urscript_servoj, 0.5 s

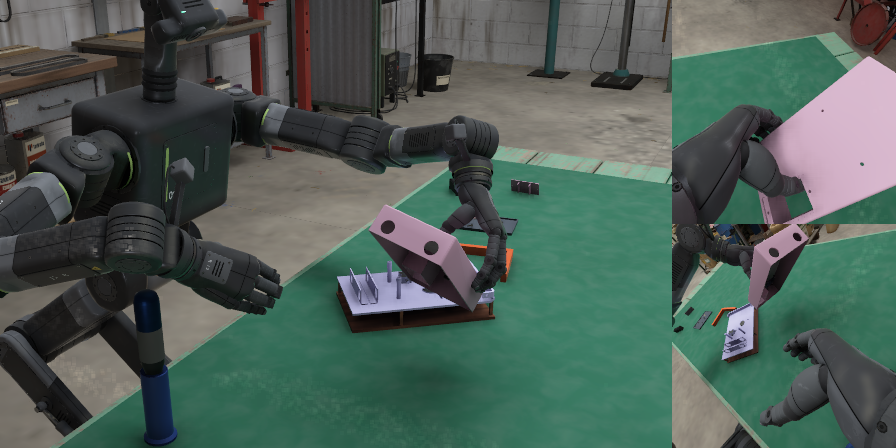R joints 67 75 -43 94 130 -78 24, 442 -300 226, -43 73 -53, 90 33 -28, 91, tips 15 -6 124, 21 100 125, 4 100 125, -12 100 122, -27 97 106. L joints 93 1 -54 40 78 -71 38, 682 -70 195, -31 -59 -74, -95 18 26, 74, tips 15 -4 125, 21 -92 125, 4 -93 125, -12 -92 122, -28 -89 109. Torso joints 188. Base. Camera 1095 -1150 719, -46 81 -37, 87 50 -1
servoj([1.1739, 1.3176, -0.7447, 1.6437, 2.2637, -1.3690, 0.4188]) # right
rq_move(13) # right
set_thumb([0.015, -0.006, 0.124]) # right
set_index([0.021, 0.100, 0.125]) # right
set_middle([0.004, 0.100, 0.125]) # right
set_ring([-0.012, 0.100, 0.122]) # right
set_little([-0.027, 0.097, 0.106]) # right
servoj([1.6260, 0.0245, -0.9385, 0.6904, 1.3595, -1.2318, 0.6671]) # left
rq_move(59) # left
set_thumb([0.015, -0.004, 0.125]) # left
set_index([0.021, -0.092, 0.125]) # left
set_middle([0.004, -0.093, 0.125]) # left
set_ring([-0.012, -0.092, 0.122]) # left
set_little([-0.028, -0.089, 0.109]) # left
set_torso([0.188])
set_base([0.000, 0.000, 0.0000])

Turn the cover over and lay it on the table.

rq_move(12) # right
set_thumb([0.015, -0.007, 0.124]) # right
set_little([-0.028, 0.100, 0.104]) # right
servoj([1.6205, 0.0149, -0.9536, 0.6582, 1.3522, -1.2280, 0.4887]) # left
rq_move(98) # left
set_thumb([0.016, -0.049, 0.117]) # left
set_index([0.020, -0.066, 0.124]) # left
set_middle([0.004, -0.078, 0.123]) # left
set_ring([-0.012, -0.085, 0.122]) # left
set_little([-0.028, -0.087, 0.110]) # left
set_base([0.000, 0.000, 0.0001])
